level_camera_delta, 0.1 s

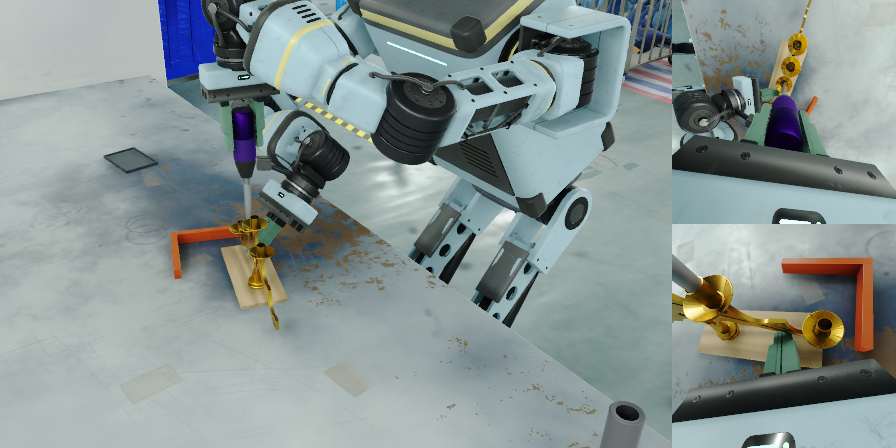R -142 661 1107, -59 69 -41, -57 1 82, 0. L -142 435 1063, 1 100 -2, -92 0 -39, 36. Base. Camera 1442, 0 48 88, 100 -1 0

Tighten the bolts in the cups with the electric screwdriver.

R499510501502500498505 L499501500500500500464 B500500500
